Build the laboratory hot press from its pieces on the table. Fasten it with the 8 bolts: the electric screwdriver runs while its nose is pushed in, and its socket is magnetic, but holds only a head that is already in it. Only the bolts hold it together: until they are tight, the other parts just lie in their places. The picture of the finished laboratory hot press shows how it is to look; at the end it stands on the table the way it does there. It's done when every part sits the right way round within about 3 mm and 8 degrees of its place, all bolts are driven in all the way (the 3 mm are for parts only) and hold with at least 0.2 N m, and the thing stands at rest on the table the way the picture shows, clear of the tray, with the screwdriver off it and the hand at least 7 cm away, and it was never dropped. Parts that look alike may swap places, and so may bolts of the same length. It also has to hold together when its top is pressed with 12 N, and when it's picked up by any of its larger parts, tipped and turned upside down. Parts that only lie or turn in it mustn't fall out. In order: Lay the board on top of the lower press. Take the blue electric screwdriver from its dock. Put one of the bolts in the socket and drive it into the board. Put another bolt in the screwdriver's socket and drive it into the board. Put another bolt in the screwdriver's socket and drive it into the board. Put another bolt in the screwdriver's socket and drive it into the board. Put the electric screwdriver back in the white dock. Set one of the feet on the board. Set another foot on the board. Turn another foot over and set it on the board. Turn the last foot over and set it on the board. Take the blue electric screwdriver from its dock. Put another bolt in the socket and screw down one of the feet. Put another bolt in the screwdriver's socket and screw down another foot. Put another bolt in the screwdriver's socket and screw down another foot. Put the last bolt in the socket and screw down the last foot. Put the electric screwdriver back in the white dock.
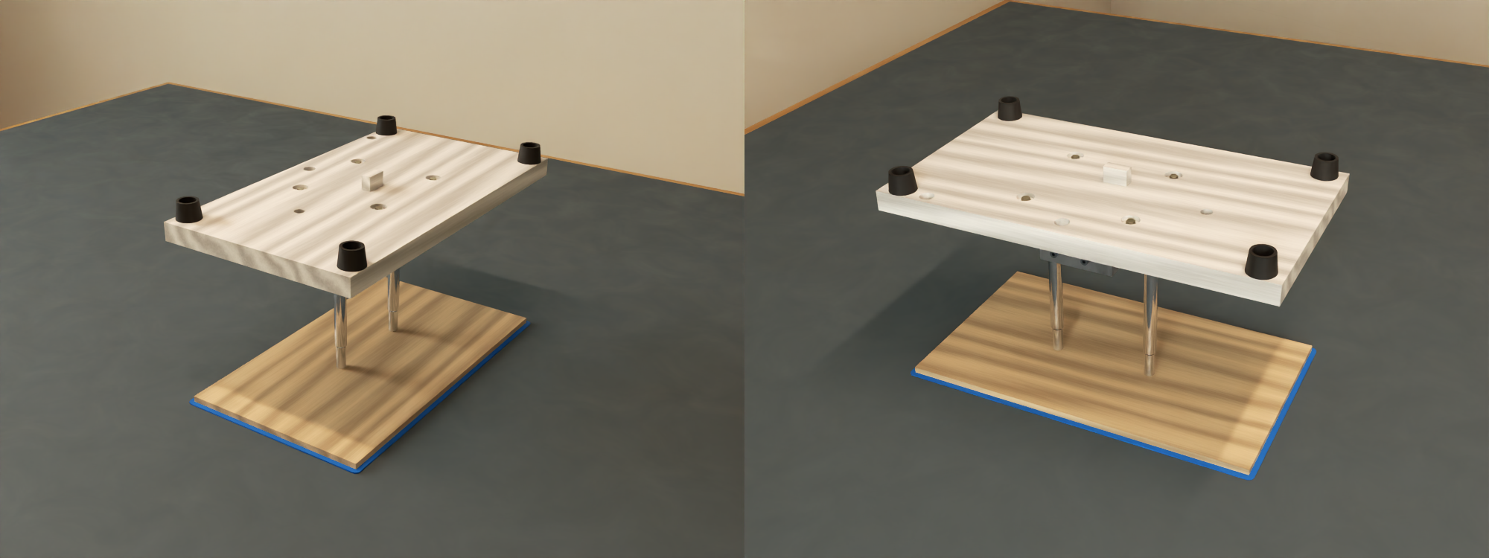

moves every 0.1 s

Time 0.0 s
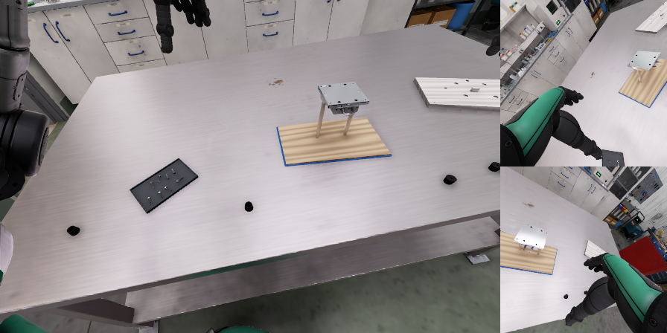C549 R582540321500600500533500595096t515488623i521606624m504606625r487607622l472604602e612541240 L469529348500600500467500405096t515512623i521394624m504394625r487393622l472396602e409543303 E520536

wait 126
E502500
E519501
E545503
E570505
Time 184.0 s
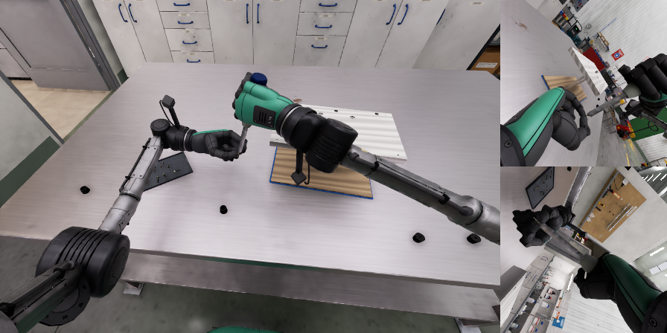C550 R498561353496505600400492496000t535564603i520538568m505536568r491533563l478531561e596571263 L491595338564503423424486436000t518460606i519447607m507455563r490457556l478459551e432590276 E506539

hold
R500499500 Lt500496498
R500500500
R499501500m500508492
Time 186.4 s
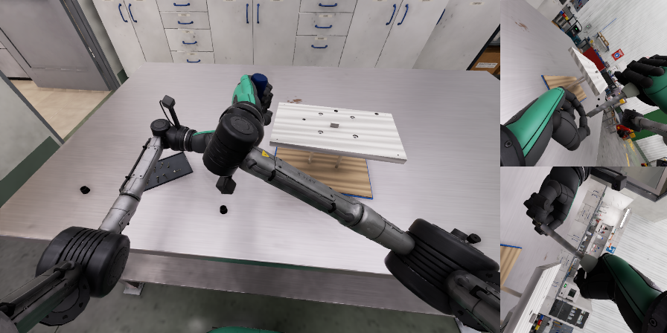C550 R511566346577529557441498581000t535564603i520538568m505536567r490532563l478531560e561582272 L491595338564503423424486436000t517460606i519446607m507455563r490457556l478459551e432590276 E506539

R502500494496516500500l500509488
R501500494496514501500
R501500494497511501500r499511491
R501500496498509500500
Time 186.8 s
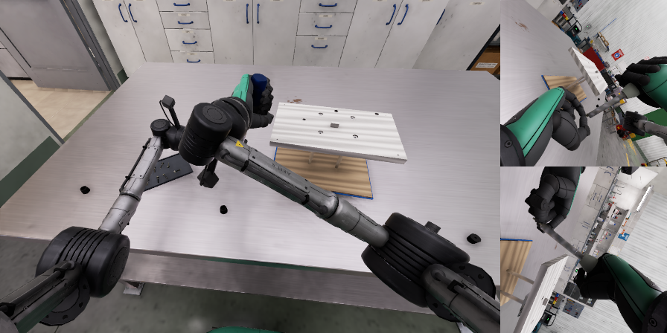C550 R512566343586532540457502590000t535564603i520538568m505536567r491533563l478531560e553581274 L491595338564503423424486436000t518460606i519446607m507455563r490457556l478459551e432590276 E506539

R501500497498507500500
R500500498499505500500
R500500499499503500500
hold
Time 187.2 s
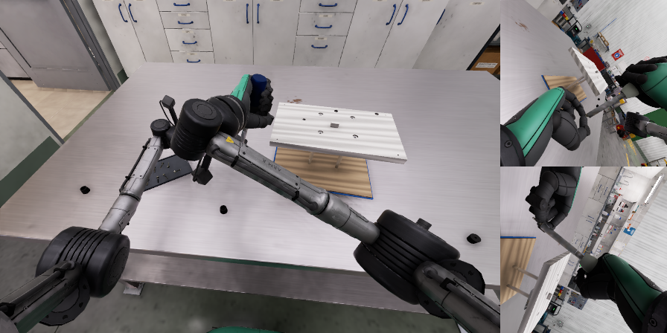C550 R512566342588532534463504593000t535564603i520538568m505536567r491533563l478531560e550580274 L491595338564503423424486436000t518460606i519447607m507455563r490457556l478459551e432590276 E506539

hold
R500499499
Ri501506490m501508492
hold
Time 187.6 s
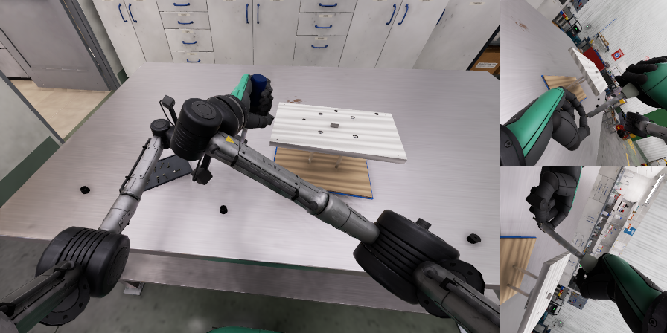C550 R512566342588532534463504593000t535564603i520538568m506536567r491533563l478531560e550580274 L491595338564503423424486436000t518460606i519447607m507455563r490457556l478459551e432590276 E506539

hold
Rm500508492
hold
Rl500509488
Rr500511490
Rm499508492
hold
hold
Rr499511491
hold
hold
Rr498511490
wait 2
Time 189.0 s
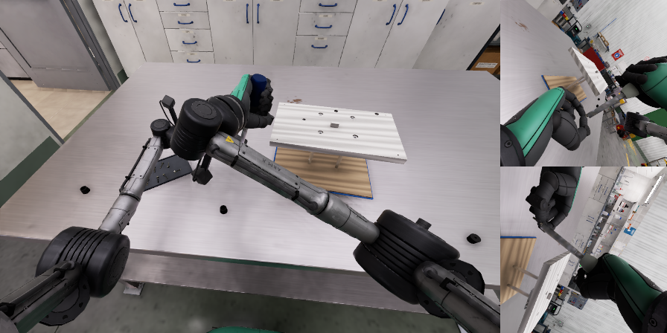C550 R512566342588532534463504593000t535564603i520538568m505536568r491533563l478531560e550580274 L491595338564503423424486436000t518460606i519447607m507455563r490457556l478459551e432590276 E506539

hold
hold
Ri500506490
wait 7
Rm500508493
Rl501509487
hold
hold
hold
R500498500r499511491l500509488
R501497500
hold
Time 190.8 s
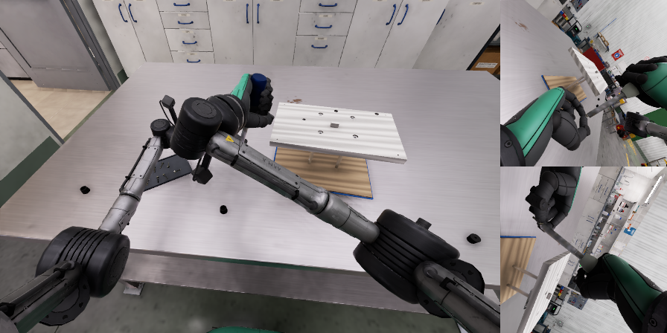C550 R512566342588532534463504593000t535564603i520538568m505536568r491533563l478531560e550579274 L491595338564503423424486436000t518460606i519447607m507455563r490457556l478459551e432590276 E506539

R501499501
R500500501501500501500
R499501500
R499501500500499501500
